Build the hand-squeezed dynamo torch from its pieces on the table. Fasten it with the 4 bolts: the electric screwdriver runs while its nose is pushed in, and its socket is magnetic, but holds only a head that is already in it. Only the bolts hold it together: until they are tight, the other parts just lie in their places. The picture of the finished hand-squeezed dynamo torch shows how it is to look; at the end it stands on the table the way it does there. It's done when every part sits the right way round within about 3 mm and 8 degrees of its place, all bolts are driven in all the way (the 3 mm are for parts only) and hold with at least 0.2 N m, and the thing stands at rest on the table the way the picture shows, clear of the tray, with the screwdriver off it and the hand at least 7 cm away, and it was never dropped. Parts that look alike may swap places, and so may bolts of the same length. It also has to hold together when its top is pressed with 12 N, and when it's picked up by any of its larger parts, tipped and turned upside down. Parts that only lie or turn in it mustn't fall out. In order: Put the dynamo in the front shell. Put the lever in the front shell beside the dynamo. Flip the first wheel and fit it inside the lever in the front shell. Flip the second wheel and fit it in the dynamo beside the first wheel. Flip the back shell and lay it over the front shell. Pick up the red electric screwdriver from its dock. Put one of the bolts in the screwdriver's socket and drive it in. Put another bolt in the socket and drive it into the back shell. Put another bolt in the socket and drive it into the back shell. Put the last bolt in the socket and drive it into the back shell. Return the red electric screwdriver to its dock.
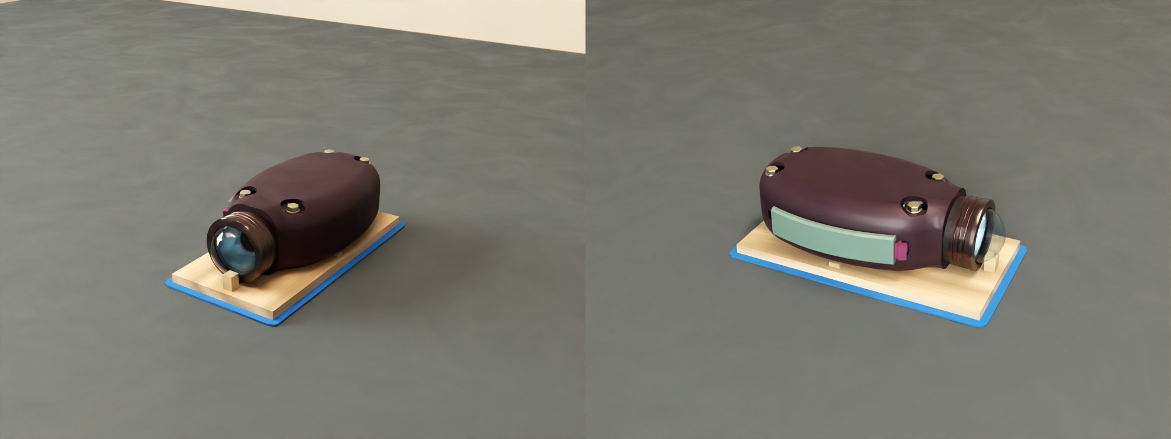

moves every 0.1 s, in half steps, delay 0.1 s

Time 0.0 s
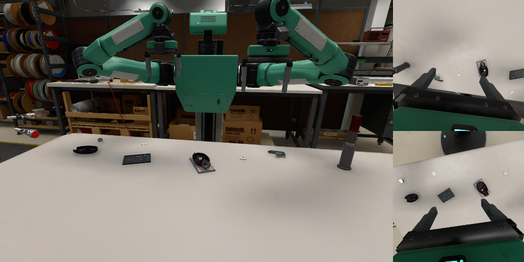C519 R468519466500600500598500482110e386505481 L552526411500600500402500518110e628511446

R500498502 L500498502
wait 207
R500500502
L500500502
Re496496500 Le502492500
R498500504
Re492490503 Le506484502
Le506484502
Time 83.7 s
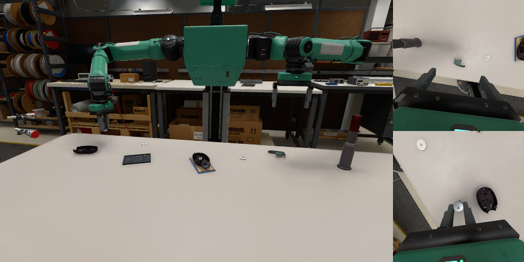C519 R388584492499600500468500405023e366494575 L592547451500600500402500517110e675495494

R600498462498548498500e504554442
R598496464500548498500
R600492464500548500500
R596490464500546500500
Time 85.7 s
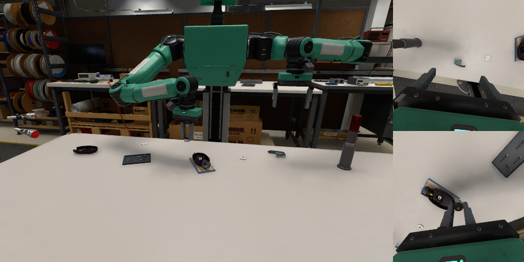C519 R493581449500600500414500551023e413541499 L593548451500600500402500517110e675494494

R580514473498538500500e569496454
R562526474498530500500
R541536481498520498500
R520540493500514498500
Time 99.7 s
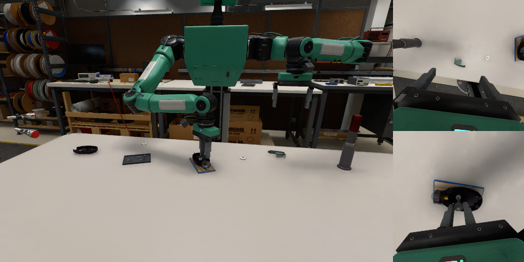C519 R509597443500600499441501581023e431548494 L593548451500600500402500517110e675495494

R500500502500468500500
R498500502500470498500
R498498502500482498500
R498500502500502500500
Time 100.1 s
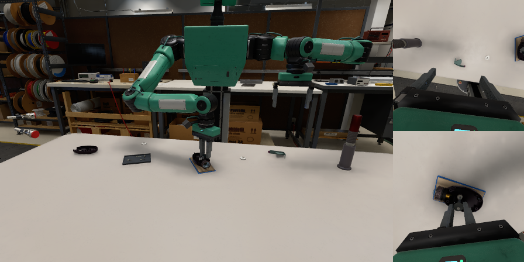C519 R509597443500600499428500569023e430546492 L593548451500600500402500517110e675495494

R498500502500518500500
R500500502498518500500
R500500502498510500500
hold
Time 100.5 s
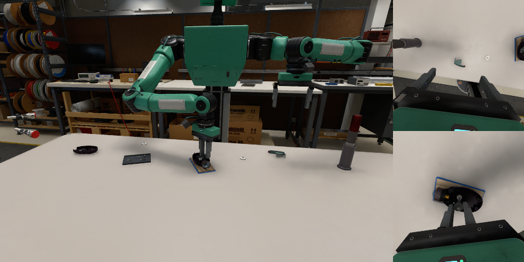C519 R509597443500600499432501574023e430547493 L593548451500600500402500517110e675495494

hold
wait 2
R498500502500498500500
R500500502500486500500
R500498500500478500500
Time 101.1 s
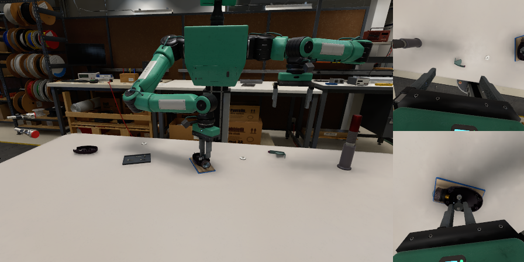C519 R509597443500600499433501574023e430547493 L593548451500600500402500517110e675495494

R498500500500488498500
R496500500500504498500
R496498500500522500500
R498498498500532502500
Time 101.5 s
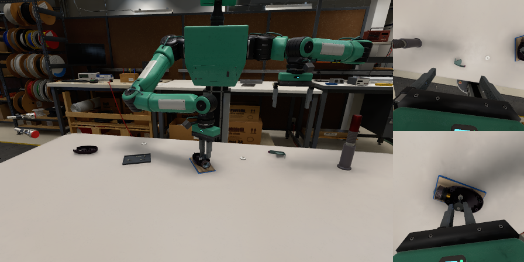C519 R509597443500600499427501568023e430546493 L593548451500600500402500517110e675495494

R500500498500528500500
R500500498498514500500
R500500500498496500500
R500500500498478500500
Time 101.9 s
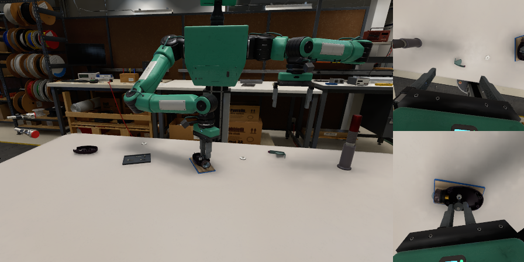C519 R510597443500600500441500581023e431548493 L593548451500600500402500517110e675495494

R500498502500470500500
R500498502500472500500
R500498504
R498498504498504498500
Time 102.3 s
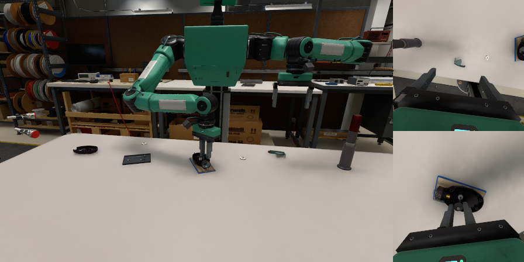C519 R510597443499600500428500569023e431546492 L593548451500600500402500517110e675495494

R498500504498522498500
R496500504500530500500
R496500502500526500500
R496500504500516500500
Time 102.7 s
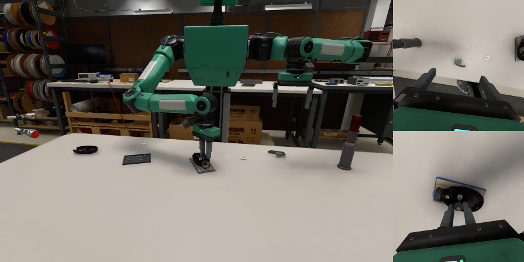C519 R510598443500600499436501577023e431547493 L593548451500600500402500517110e675495494

R496500502500496500500
R496500502502482502500
R498500502502484502500
hold
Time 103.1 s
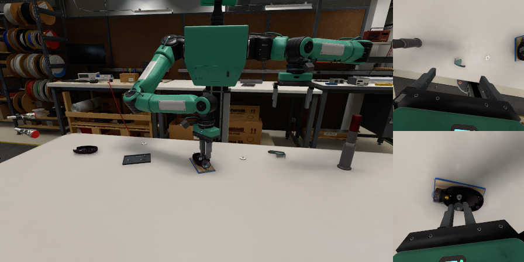C519 R510598443500600499436501576023e431547493 L593548451500600500402500517110e675495494

hold
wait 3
R498498500500498500500
R498500502500494500500
R498502504498490500500
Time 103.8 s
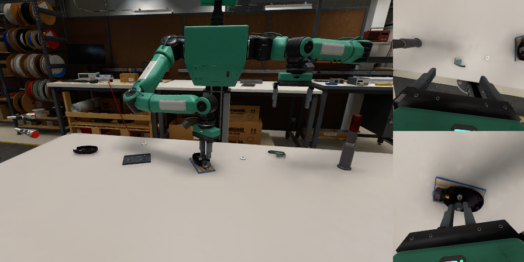C519 R510598443500600499433500575023e431547493 L593548451500600500402500517110e675495494

R498502504498492500500
R498502504500494500500
R498502504500498500500
R498502504500502500500
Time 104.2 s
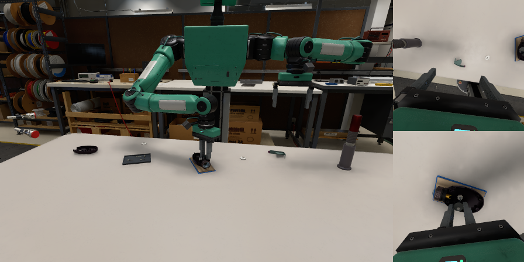C519 R510598443500600499429501571023e430547493 L593548451500600500402500517110e675495494

R498502504500508500500
R496502504502510500500
R496500504502512500500
R496500504500512500500
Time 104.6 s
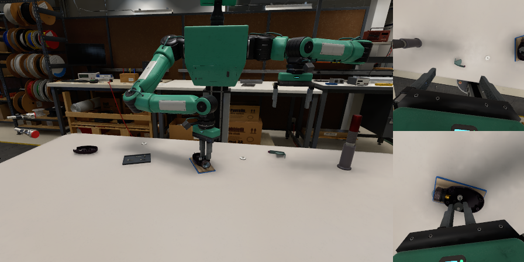C519 R510598443500600499433501574023e430547493 L593548451500600500402500517110e675495494

R498500502500510500500
R498502502
hold
R498502504500498500500
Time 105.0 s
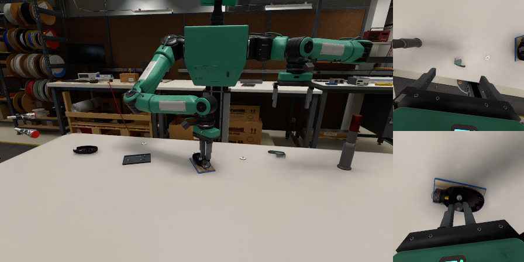C519 R510599443500600499437501578023e431548494 L593548451500600500402500517110e675495494

R498500504500492500500
R498500504500490500500
hold
hold
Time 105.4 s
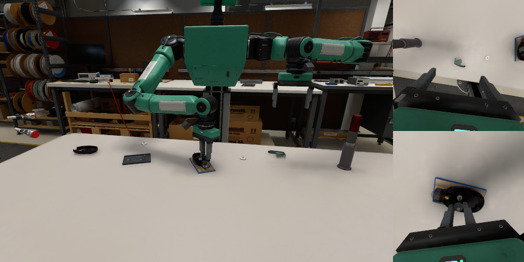C519 R510599443500600499434501575023e430548493 L593548451500600500402500517110e675495494

hold
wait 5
R498498504500500500515
R498498504500500500506
hold
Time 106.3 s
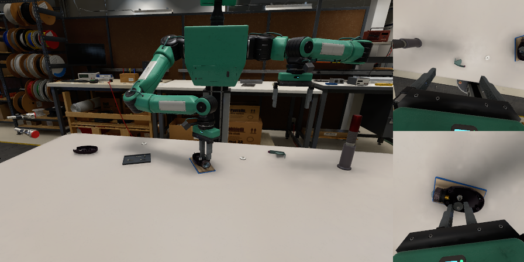C519 R510599444500600499433501575036e430547493 L593548451500600500402500517110e675495494

hold
hold
R500494500
R500490500
R498490502
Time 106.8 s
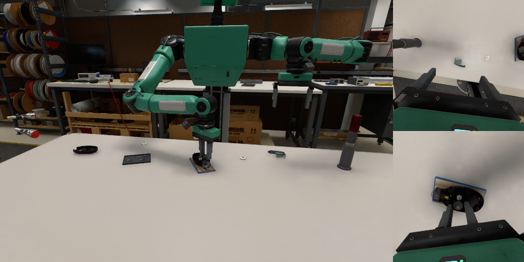C519 R510598443500600499433501575029e430547493 L593548451500600500402500517110e675495494

R498492504
hold
hold
R498498502500498500483
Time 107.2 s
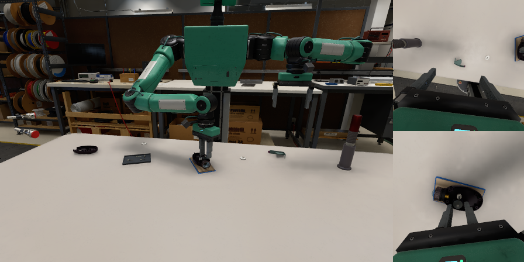C519 R510597444500600499434501575029e430547493 L593548451500600500402500517110e675495494

hold
R498498502500500500500
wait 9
R498500500
R498502498
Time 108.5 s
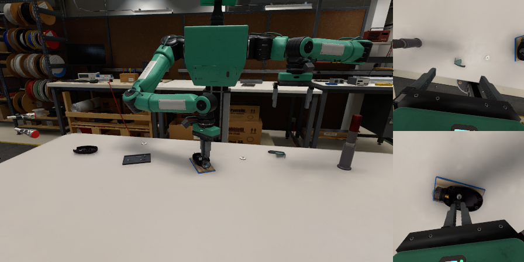C519 R510597444500600499433501574012e430547493 L593548451500600500402500517110e675495494

R498502498
R498502498
R498502500
R498502502
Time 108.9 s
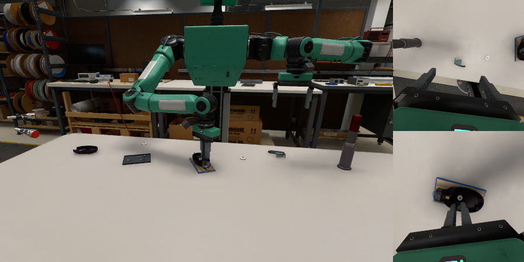C519 R509598443500600499433501574012e430547493 L593548451500600500402500517110e675495494

R498502502
R498504502
hold
R498506502
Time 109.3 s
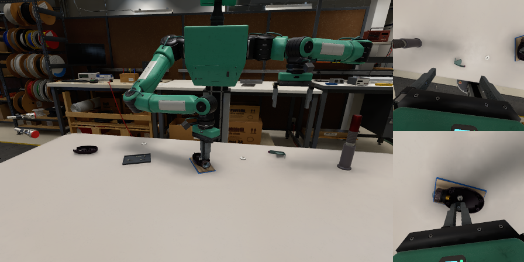C519 R509598443500600499433501574012e430547493 L593548451500600500402500517110e675495494

R498510502
R498498502
hold
hold
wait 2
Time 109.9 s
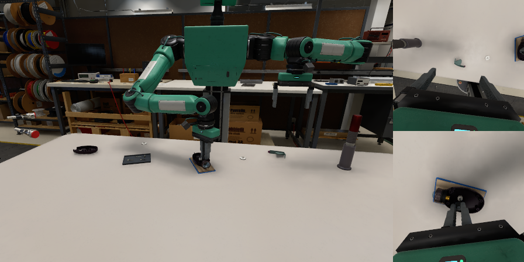C519 R509598443500600499433501574012e430547493 L593548451500600500402500517110e675495494

hold
hold
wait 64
R498494502 L498500504500496500460
R498478502500498500500 L498506504498486500460
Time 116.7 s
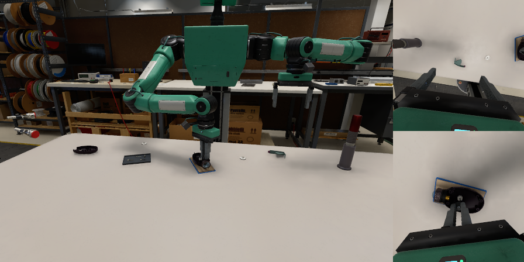C519 R509598443500600499433501574012e430547493 L593548451500600500401500517107e675495494

R498458502500494498500 L496512506498474500460
R492440506498486494500 L497516510498458500460
R481430511497476488500 L497520512498446502462
R461424517495464482500 L495522512496436502500
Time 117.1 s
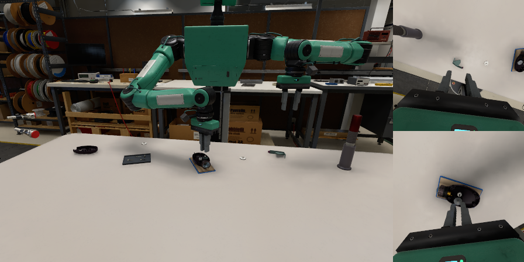C519 R508589444503600498428504569012e428544492 L593551452500600499400500493025e676495494

R443428524493456478500 L495522510496430502500
R426438533491452479500 L495524512496428504500
R418450539489452479500 L497524514496428504500
R417456543487454479500 L497526516496428504500
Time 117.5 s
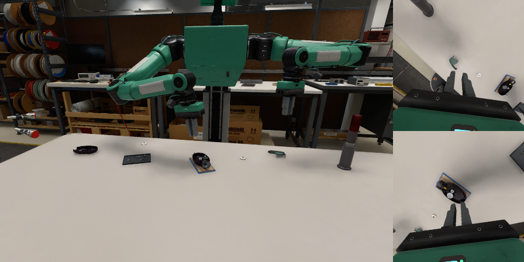C519 R496575449519598495411519542012e411538499 L592556454499600496416496446018e676497496

R415456543485454477500 L497526514498426504500
R415458543483454479500 L497522514498426506500e502502504
R415460543481456479500 L497520512496428506500
R415460545479456479500 L497520512496428506500
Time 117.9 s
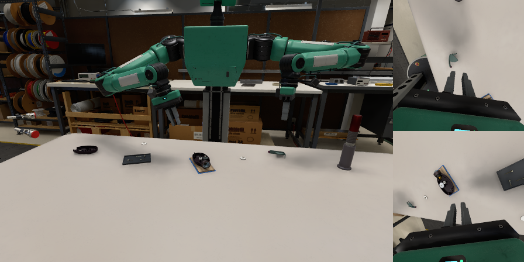C519 R478566458535593493407536507012e390532517 L591562457498600493456493410018e677499498

R415458545477456479500 L497524512499426508500
R415458544475458482500 L497524512499428508500
R414460541473460482500 L499524512499428508500
R418462539471460482500 L499526512499428508500
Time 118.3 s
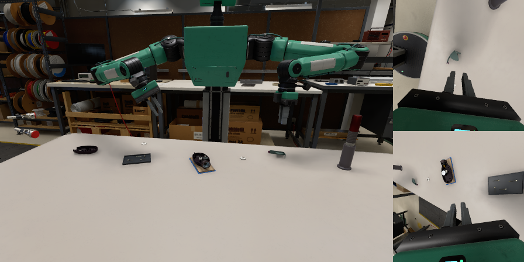C519 R461558466549587491415546476012e375522541 L591566459497599490502491400018e678500499

R422462537471462482500 L499526512499426508500
R428464535473468484500 L499526512499428510500
R438468532475472488500 L499524512499428510500
R448474527479476489500 L499524512499428510500e500504502
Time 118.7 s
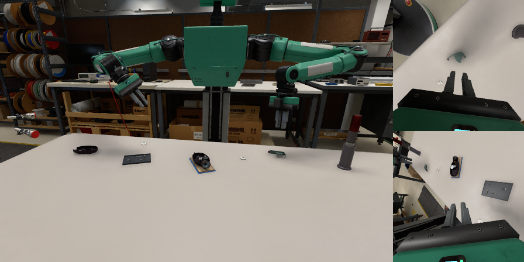C519 R443550474564576488433547443012e368508562 L590573461496599487559492419018e678503501

R457478523483482491500 L497522512499428512500
R469484518488490495500 L497524510499428512500
R481488513492494497500 L497526510499428512500
R491492509 L497526510499428514500
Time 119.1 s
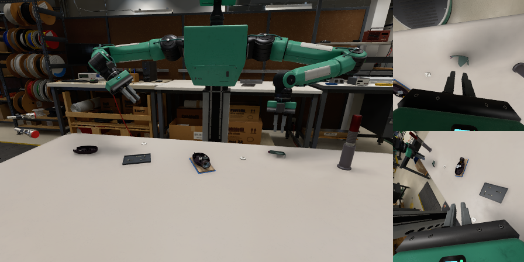C519 R435546478569571487442543431012e366497572 L590578464495599484592498461018e678504502

R498496504500498500500 L497524510501428514500
L497522512501428514500
L497522512499428514500
L497524510499430514500
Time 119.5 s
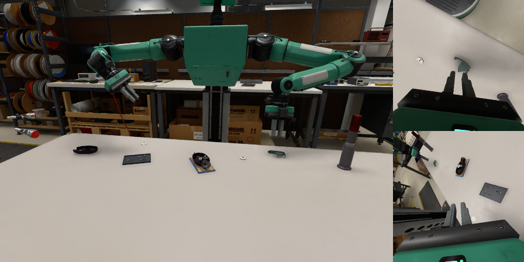C519 R434545479569571488444543430012e366496574 L589584465494598482599508513018e678508503

L497524510501430516500e498512500
L499524510501430516500
L501522510501434514500
L501520512501442514500
